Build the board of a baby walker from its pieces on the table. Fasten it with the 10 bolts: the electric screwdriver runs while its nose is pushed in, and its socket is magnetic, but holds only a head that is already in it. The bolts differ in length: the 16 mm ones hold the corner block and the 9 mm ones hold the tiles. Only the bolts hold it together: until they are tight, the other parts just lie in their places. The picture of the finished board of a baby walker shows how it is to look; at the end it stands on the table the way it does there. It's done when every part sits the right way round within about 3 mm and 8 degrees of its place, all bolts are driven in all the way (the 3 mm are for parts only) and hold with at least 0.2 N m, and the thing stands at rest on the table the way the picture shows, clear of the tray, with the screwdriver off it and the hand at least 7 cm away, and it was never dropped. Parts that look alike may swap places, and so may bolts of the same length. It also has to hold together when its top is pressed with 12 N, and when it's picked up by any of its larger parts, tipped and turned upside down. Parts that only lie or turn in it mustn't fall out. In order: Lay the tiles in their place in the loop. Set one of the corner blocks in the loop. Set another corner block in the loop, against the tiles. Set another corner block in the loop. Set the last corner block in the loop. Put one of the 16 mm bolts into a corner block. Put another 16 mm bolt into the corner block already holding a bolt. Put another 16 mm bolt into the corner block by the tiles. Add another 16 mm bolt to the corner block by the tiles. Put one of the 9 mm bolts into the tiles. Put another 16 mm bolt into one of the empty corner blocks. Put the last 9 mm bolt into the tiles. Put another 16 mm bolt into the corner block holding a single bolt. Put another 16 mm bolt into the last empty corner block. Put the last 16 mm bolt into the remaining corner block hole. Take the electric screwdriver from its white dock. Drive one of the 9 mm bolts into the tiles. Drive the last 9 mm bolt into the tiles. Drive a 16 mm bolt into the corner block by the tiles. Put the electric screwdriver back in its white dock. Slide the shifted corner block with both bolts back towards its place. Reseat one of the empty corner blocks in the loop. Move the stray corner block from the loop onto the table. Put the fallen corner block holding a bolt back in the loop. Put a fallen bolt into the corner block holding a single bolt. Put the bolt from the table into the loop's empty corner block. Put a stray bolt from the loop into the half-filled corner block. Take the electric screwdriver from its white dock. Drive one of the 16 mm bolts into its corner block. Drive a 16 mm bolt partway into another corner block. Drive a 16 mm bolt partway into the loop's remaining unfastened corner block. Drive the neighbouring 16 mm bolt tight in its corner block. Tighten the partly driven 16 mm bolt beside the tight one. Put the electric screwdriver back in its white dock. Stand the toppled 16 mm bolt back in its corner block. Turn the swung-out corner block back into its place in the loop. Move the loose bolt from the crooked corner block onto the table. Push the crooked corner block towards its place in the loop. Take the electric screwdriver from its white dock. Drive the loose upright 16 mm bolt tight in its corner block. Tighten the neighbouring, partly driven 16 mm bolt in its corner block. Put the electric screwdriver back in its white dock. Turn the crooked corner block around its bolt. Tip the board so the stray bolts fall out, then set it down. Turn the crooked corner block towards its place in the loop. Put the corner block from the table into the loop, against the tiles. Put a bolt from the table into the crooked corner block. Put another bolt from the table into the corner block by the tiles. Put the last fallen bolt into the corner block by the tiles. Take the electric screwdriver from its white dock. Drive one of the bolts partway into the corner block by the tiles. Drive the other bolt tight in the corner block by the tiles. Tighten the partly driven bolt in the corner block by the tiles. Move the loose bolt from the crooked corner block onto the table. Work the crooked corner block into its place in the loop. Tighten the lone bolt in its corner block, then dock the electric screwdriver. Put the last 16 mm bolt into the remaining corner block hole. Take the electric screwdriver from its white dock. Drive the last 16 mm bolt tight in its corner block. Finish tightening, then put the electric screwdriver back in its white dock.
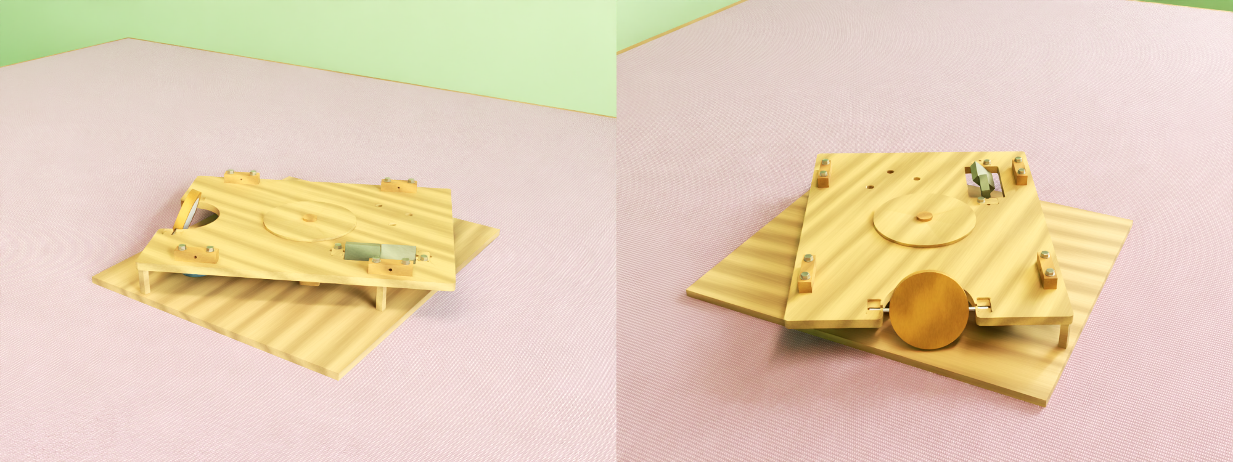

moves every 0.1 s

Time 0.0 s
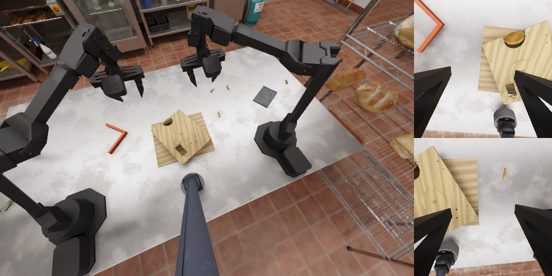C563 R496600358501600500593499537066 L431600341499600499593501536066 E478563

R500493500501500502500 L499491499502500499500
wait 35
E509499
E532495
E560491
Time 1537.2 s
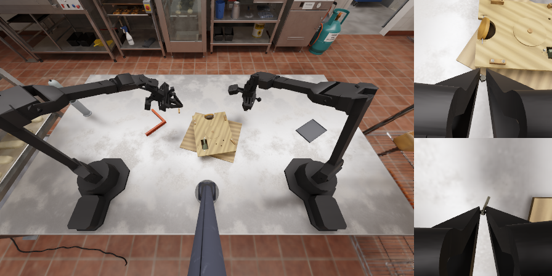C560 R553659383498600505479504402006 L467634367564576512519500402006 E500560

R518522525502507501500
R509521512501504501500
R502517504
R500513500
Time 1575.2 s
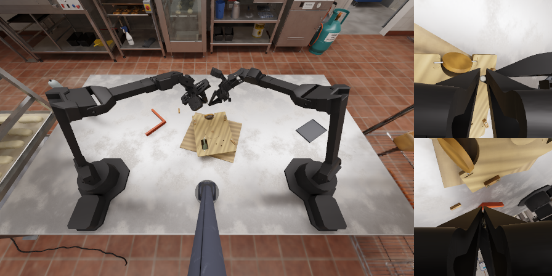C560 R499638373427566482494469405002 L499634375555581521578441521006 E500560

hold
L504490501
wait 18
R496489500501500503515
R497487500502500503509 L503488501
R498485500 L501486501502500497500
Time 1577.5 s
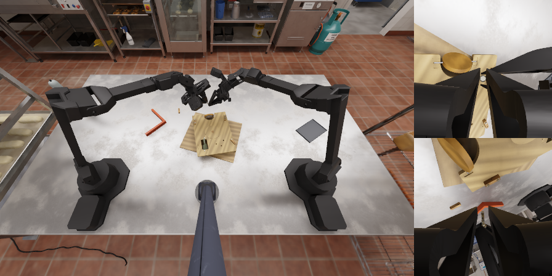C560 R499638373427566482495469405011 L499634375556581521578441521006 E500560

hold
R500484500 L501485501
R505479500502500502500
R511474500503499502500 L500484501
R516470497506496501500 L496479499503500498500
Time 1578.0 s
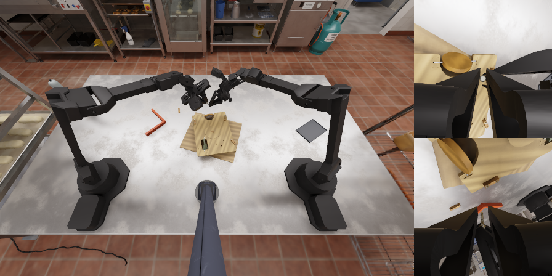C560 R500637373428566482495469405011 L499635375556580521578441521006 E500560

R518468494510492500500 L492473497504502498500
R514474486514487499500 L489468493506506499500
R509480479516484498500 L488466489509510500500
R505485474516482497500 L489470487512514501500
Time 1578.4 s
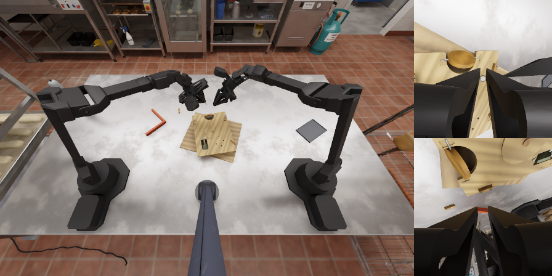C560 R505635370432571481508481402011 L496631372555581520581442512006 E500560

R503488472516481497500 L490475486514516502500
R502490473516481497500 L492479485515519503500
R504491475516481498500 L494481485515519503500
R505491476516481498500 L494483485515520503500
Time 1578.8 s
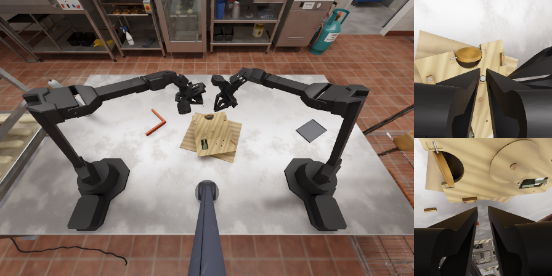C560 R506637361441578478528495404011 L493631368554582519584447487006 E500560

R506491476516480498500 L494483485515519503500
R506491477516480498500 L494484486515519502500
R506491478515480498509 L494484486515519502500
R507492479515480498500 L493485486515520502500
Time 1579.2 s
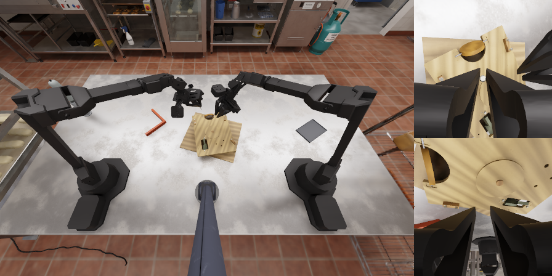C560 R508639354450584478549507413019 L491631364553583519581456462006 E500560

R508492479514480498500 L493485485515519503500
R509491479514480499500 L493486485515519503500
R509490480514480499500 L494486485514519503500
R509490481514480499500 L493487486514520502500
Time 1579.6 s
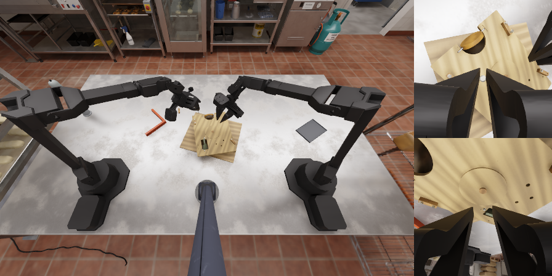C560 R511641348458588478568515428020 L489632359552584518573468439006 E500560

R509491483514479499500 L492487486514520502500
R509491483513479499500 L492487486514520502500
R509491484513479498500 L492487486514519502500
R509491484513479498500 L492488485514520502500
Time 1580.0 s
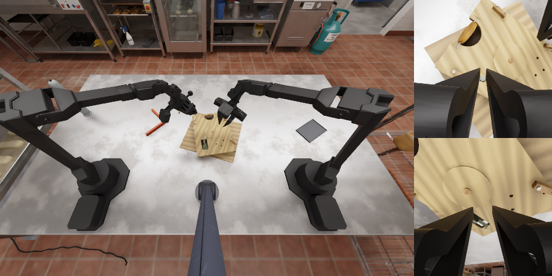C560 R514643343467592481583519448020 L485633355551584517558481420006 E500560

R510491484512479498500 L491488486514519502500
R510492484512479498500 L492489487513518502500
R511492485511479498500 L493489488512516502500
R511492486511479499500 L495489491509513501500
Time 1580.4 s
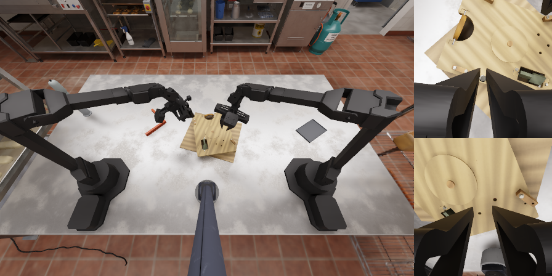C560 R517644338475596484594520472020 L483634351550585517541494409006 E500560

R511492487511478499500 L497488493507509499500
R511491488511478499500 L499487496505505498500
R511490488511478498500
R511490489511479498500
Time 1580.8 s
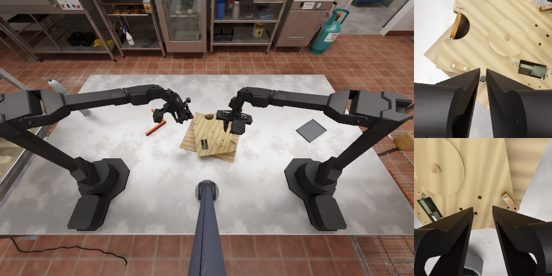C560 R521645334482598489598517498020 L482634349550585517535498407006 E500560

R511490489511479498500
R512491489510478498500
R512491490510478498500 L501486500
R511491491509479498500
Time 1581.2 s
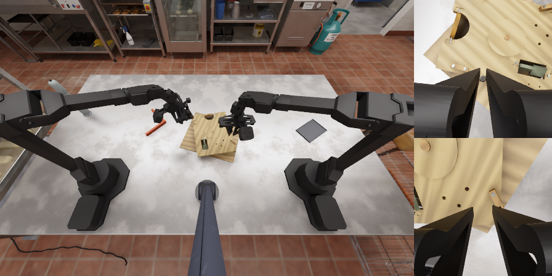C560 R525645330489599494596512524020 L482634349550585517535498406006 E500560

R510492493509480498500
R509493494508481498500
R508497495508482499500
R506507495507485499500
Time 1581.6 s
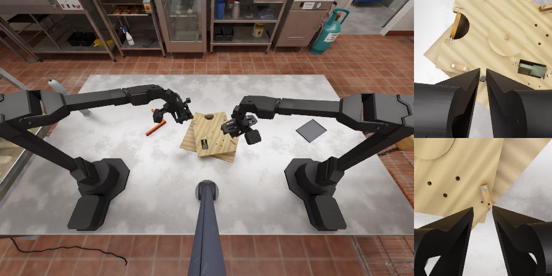C560 R529647328495600500589505545020 L482634349550585517535498406006 E500560

R505516496505488499500
R503518497503492499500
R501516499
R500511500
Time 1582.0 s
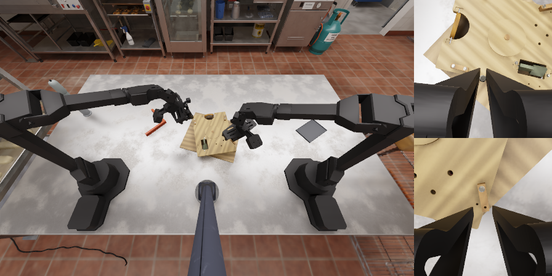C560 R530653327496600502585502552020 L482634349550585517535498406006 E500560

hold
hold
hold
hold
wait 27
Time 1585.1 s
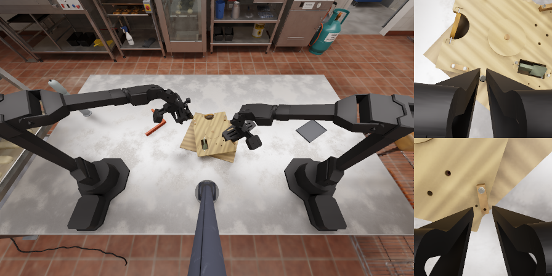C560 R530654327496600502585502552020 L482634349550585517535498406006 E500560

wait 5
R499499500501499501504
R499500501501498501500
R500501502501496501500
R500503502501494500497
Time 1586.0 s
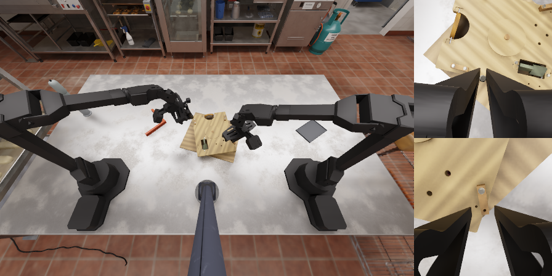C560 R530654327496600502584502553024 L482634349550585517535498406006 E500560

R501505503501493500500
R501507503501494500500
R500507503501495501500
R500508502
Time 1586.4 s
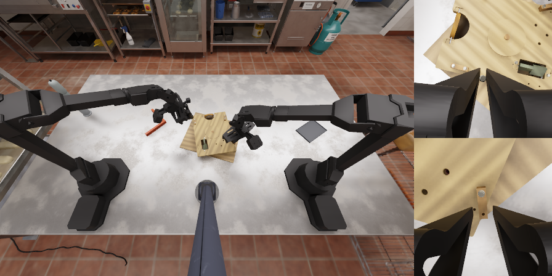C560 R530656328496600503580501559021 L482634349550585517535498406006 E500560

R499506501
R499504501
hold
hold
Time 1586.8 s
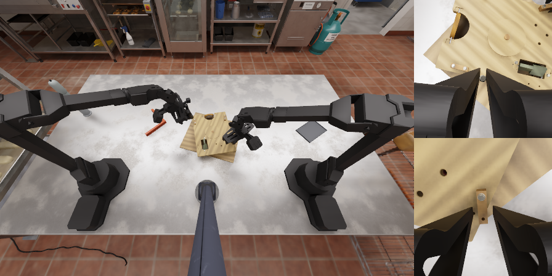C560 R530658328496600503580501560021 L482634349550585517535498406006 E500560

R500499501500500500479
hold
hold
hold
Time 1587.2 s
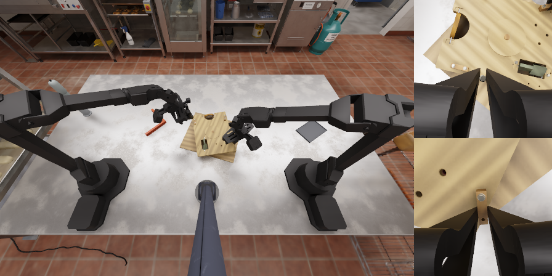C560 R530659328496600503580501560008 L482634349550585517535498406006 E500560

hold
hold
hold
hold
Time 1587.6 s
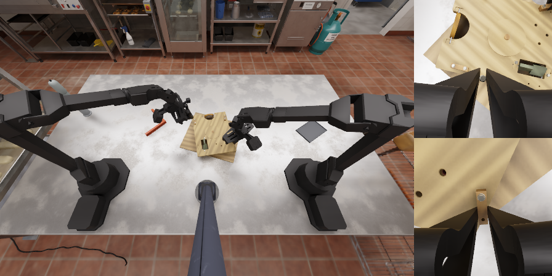C560 R530659328496600503580501560008 L482634349550585517535498406006 E500560

hold
hold
hold
hold
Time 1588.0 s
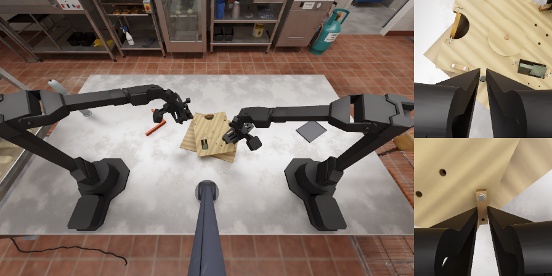C560 R530659328496600503580501560008 L482634349550585517535498406006 E500560

hold
hold
hold
hold
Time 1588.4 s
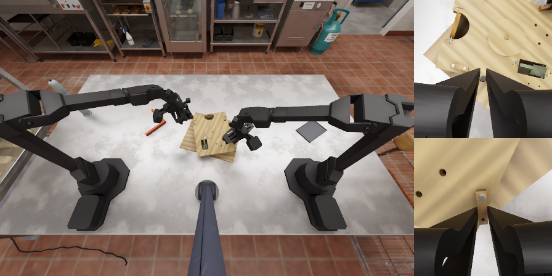C560 R530659328496600503580501560008 L482634349550585517535498406006 E500560

R499497501
R497495501501501502500
R494491502501504503500
R493490501501506503500
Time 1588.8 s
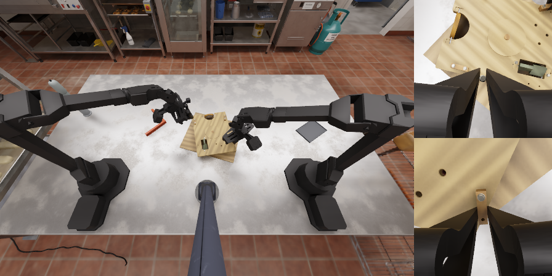C560 R530659328496600503580501560008 L482634349550585517535498406006 E500560

R493490501501509503500
R492490500501511503500
R492490501500513503500
R493492502500514503500
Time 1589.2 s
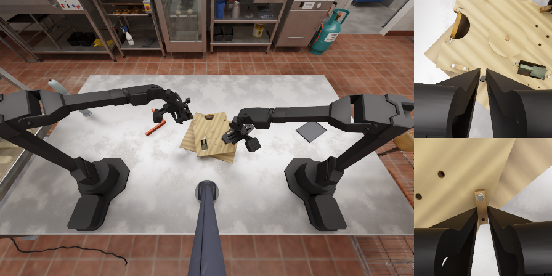C560 R529658327496600503584501555008 L482634349550585517535498406006 E500560

R494494504500514502500
R494496504500515502500
R493495504500516502500
R493494504500516502500
